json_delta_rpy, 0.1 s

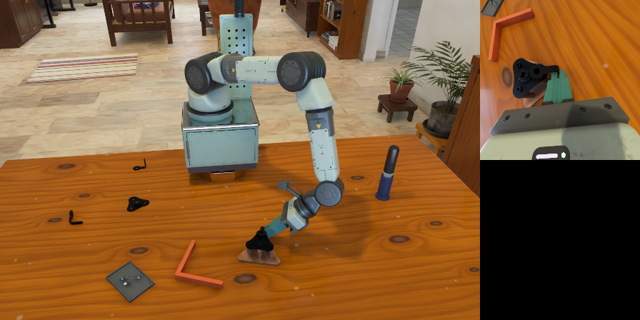R 394 115 34, -11 -71 -70, -95 27 -12, 2. Camera 1198 -44 817, -83 8 -55, 10 99 -1

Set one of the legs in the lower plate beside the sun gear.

{"arm": {"position": {"x": 0.2, "y": 0.1, "z": -1.0}, "grip": 0.00}}
